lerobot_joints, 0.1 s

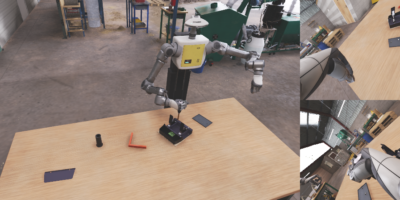R joints 3 30 5 114 101 -49 32, 567 -218 975, -1 100 1, 100 1 3, 0, tips 22 62 116, 21 39 76, 6 38 75, -10 34 69. L joints 35 74 -29 122 66 -66 28, 608 336 1019, 0 0 -100, -91 42 0, 0, tips 19 -46 122, 20 -56 123, 7 -48 70, -11 -45 63. Torso joints 732. Base. Camera 1684 -879 1892, -78 24 -58, 27 96 4
{"right_j1.pos": 2.7, "right_j2.pos": 30.2, "right_j3.pos": 5.2, "right_j4.pos": 113.6, "right_j5.pos": 101.3, "right_j6.pos": -49.2, "right_j7.pos": 32.0, "right_grip.pos": 0, "right_thumb_x.pos": 22.0, "right_thumb_y.pos": 61.7, "right_thumb_z.pos": 116.1, "right_index_x.pos": 21.2, "right_index_y.pos": 38.9, "right_index_z.pos": 75.7, "right_middle_x.pos": 5.7, "right_middle_y.pos": 37.7, "right_middle_z.pos": 75.2, "right_ring_x.pos": -10.0, "right_ring_y.pos": 34.1, "right_ring_z.pos": 69.1, "left_j1.pos": 34.9, "left_j2.pos": 73.7, "left_j3.pos": -29.2, "left_j4.pos": 122.4, "left_j5.pos": 66.5, "left_j6.pos": -66.1, "left_j7.pos": 27.8, "left_grip.pos": 0, "left_thumb_x.pos": 18.9, "left_thumb_y.pos": -46.0, "left_thumb_z.pos": 122.1, "left_index_x.pos": 19.8, "left_index_y.pos": -55.5, "left_index_z.pos": 122.7, "left_middle_x.pos": 7.4, "left_middle_y.pos": -47.7, "left_middle_z.pos": 69.8, "left_ring_x.pos": -10.7, "left_ring_y.pos": -45.3, "left_ring_z.pos": 62.5, "t1.pos": 731.9, "forward.pos": 0.0, "left.pos": 0.0, "turn_left.pos": 0.0}

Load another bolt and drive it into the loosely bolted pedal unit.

{"right_j1.pos": 2.7, "right_j2.pos": 30.1, "right_j3.pos": 5.2, "right_j4.pos": 113.5, "right_j5.pos": 101.3, "right_j6.pos": -49.2, "right_j7.pos": 31.9, "right_grip.pos": 0, "right_thumb_x.pos": 23.2, "right_thumb_y.pos": 68.7, "right_thumb_z.pos": 111.9, "right_index_x.pos": 22.1, "right_index_y.pos": 46.8, "right_index_z.pos": 60.6, "right_middle_x.pos": 6.0, "right_middle_y.pos": 46.7, "right_middle_z.pos": 63.2, "right_ring_x.pos": -10.8, "right_ring_y.pos": 44.9, "right_ring_z.pos": 59.8, "left_j1.pos": 34.8, "left_j2.pos": 73.7, "left_j3.pos": -29.2, "left_j4.pos": 122.5, "left_j5.pos": 66.5, "left_j6.pos": -66.1, "left_j7.pos": 27.8, "left_grip.pos": 1, "left_thumb_x.pos": 18.9, "left_thumb_y.pos": -48.8, "left_thumb_z.pos": 120.9, "left_index_x.pos": 20.1, "left_index_y.pos": -53.2, "left_index_z.pos": 120.6, "left_middle_x.pos": 7.3, "left_middle_y.pos": -47.8, "left_middle_z.pos": 70.1, "left_ring_x.pos": -10.7, "left_ring_y.pos": -45.3, "left_ring_z.pos": 62.6, "t1.pos": 731.9, "forward.pos": 0.0, "left.pos": 0.1, "turn_left.pos": 0.0}
